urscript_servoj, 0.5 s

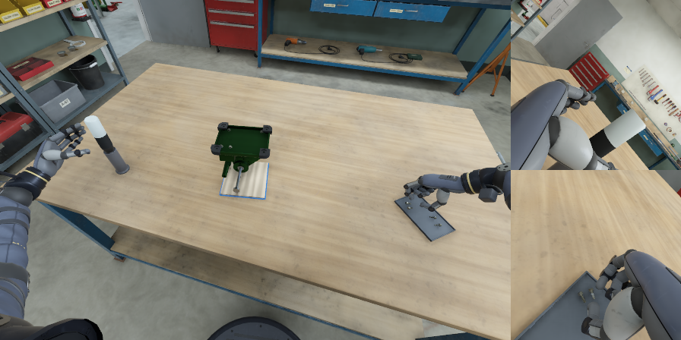R joints 48 48 -44 39 104 -75 -69, 562 -447 23, -18 17 -97, 68 73 0, 10, tips 18 30 106, 18 65 108, 7 44 74, -10 40 66, -21 39 60. L joints 17 44 19 41 138 -59 -21, 569 596 174, 65 -76 5, -75 -65 -12, 96, tips 15 12 123, 21 -104 125, 4 -106 125, -13 -107 122, -28 -101 104. Torso joints 689. Base. Head 7 50. Camera 127 9 636, 64 8 -77, 12 -99 0
servoj([0.8463, 0.8309, -0.7605, 0.6731, 1.8091, -1.3077, -1.2126]) # right
rq_move(229) # right
set_thumb([0.018, 0.030, 0.106]) # right
set_index([0.018, 0.065, 0.108]) # right
set_middle([0.007, 0.044, 0.074]) # right
set_ring([-0.010, 0.040, 0.066]) # right
set_little([-0.021, 0.039, 0.060]) # right
servoj([0.3011, 0.7765, 0.3293, 0.7156, 2.4138, -1.0293, -0.3706]) # left
rq_move(0) # left
set_thumb([0.015, 0.012, 0.123]) # left
set_index([0.021, -0.104, 0.125]) # left
set_middle([0.004, -0.106, 0.125]) # left
set_ring([-0.013, -0.107, 0.122]) # left
set_little([-0.028, -0.101, 0.104]) # left
set_torso([0.689])
set_base([0.000, 0.000, 0.0000])
set_head([0.1227, 0.8732])

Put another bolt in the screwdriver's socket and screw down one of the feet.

servoj([0.8471, 0.8301, -0.7608, 0.6712, 1.8088, -1.3081, -1.2134]) # right
set_thumb([0.017, 0.029, 0.106]) # right
set_index([0.017, 0.065, 0.108]) # right
set_middle([0.007, 0.044, 0.075]) # right
set_ring([-0.010, 0.040, 0.065]) # right
set_little([-0.021, 0.039, 0.059]) # right
servoj([0.3059, 0.7442, 0.3151, 0.7747, 2.3915, -0.9701, -0.3550]) # left
rq_move(91) # left
set_thumb([0.016, -0.022, 0.125]) # left
set_index([0.021, -0.086, 0.127]) # left
set_middle([0.004, -0.092, 0.126]) # left
set_ring([-0.013, -0.094, 0.122]) # left
set_little([-0.028, -0.096, 0.106]) # left
set_base([0.000, 0.000, 0.0002])
